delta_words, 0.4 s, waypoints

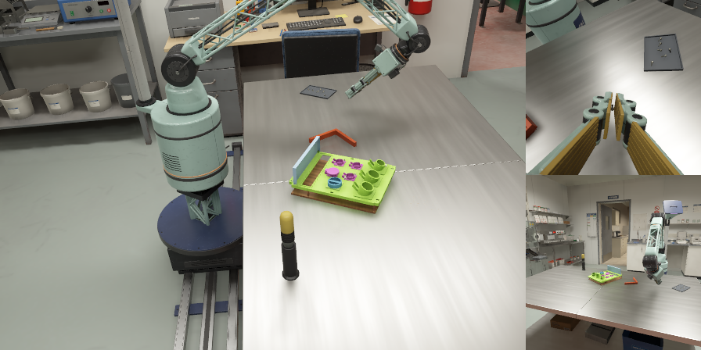R 307 866 1820, -71 68 18, 50 30 81, 6. Base. Camera 1708, -5 57 82, 100 9 0

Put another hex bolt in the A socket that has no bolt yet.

R right 24 up 14 near 118 tipnear 15 cw 20 tipright 3 close 5 B500500500
